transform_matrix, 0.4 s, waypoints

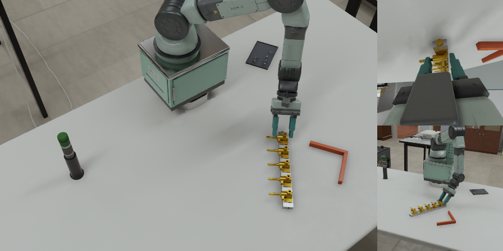R 393 148 42, 45 -37 -81, 63 78 0, 47. Camera 962 -648 1276, -50 35 -79, 57 82 0
matrix: -0.631 0.630 0.454 0.393 0.507 0.777 -0.373 0.148 -0.587 -0.005 -0.809 0.042; gripper: 0.047

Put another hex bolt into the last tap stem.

matrix: -0.632 0.629 0.453 0.380 0.508 0.777 -0.372 0.159 -0.586 -0.005 -0.810 0.067
